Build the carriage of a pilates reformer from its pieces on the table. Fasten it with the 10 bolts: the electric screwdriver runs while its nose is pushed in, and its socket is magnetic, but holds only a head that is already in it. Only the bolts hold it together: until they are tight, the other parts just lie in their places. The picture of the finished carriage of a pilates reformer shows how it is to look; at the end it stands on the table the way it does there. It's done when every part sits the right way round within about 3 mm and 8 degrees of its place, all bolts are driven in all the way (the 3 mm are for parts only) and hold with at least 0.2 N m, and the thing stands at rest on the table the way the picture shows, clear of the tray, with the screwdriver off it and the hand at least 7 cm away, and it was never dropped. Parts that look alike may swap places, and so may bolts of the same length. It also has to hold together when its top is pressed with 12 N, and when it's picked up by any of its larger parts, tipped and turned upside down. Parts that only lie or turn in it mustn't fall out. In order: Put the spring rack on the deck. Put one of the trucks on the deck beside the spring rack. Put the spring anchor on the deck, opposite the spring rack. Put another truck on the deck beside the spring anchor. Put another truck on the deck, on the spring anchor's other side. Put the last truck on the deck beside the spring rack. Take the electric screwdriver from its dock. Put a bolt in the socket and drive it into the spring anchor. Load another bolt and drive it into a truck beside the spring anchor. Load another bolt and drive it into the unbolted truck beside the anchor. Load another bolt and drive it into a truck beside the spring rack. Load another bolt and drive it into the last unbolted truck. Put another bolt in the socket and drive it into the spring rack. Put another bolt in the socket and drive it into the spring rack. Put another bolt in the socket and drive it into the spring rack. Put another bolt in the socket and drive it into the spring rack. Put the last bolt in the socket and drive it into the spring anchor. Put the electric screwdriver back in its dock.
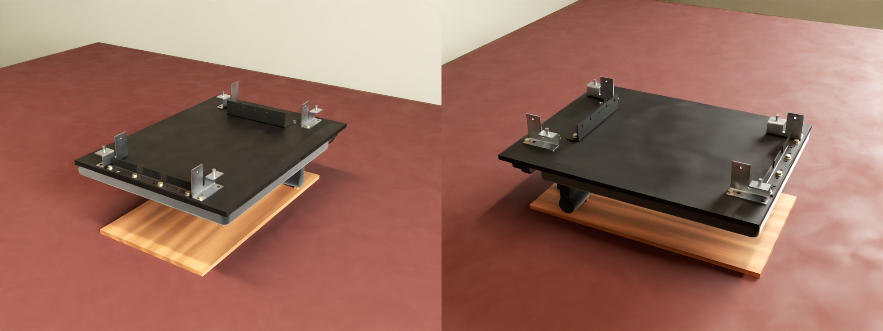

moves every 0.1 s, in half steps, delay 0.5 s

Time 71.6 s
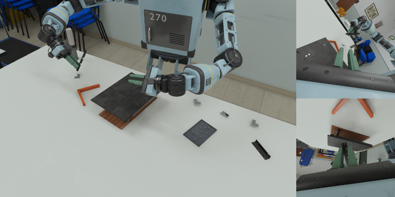C542 R411659482570563467521527594013e389610574 L478642439414521546524437574014e588629459

R586490452535500451500
R586490452535496453500
R584486451533494456500
R579486457529494464500
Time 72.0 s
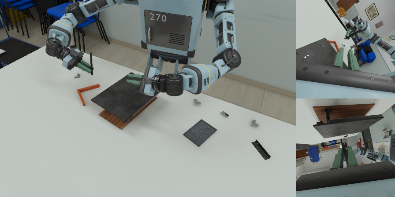C542 R431656471588538471534494594013e393621562 L477643440414521546524437574014e587630459

R572488466522494473500
R564490475512496484500
R555494486505498493500
R539496494
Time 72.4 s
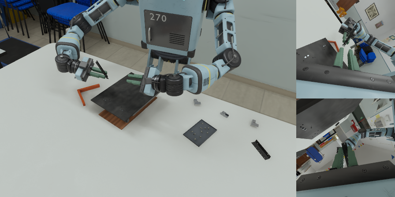C542 R450654459597510478524459588013e403631546 L477643440414521546524437574014e587630459

R527500496
R512500498
L500500500
hold
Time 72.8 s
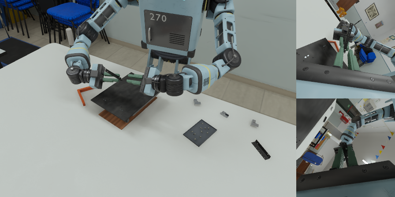C542 R466651451598492482510441580013e412637536 L477643439414521546524437574014e587630459

hold
hold
hold
hold
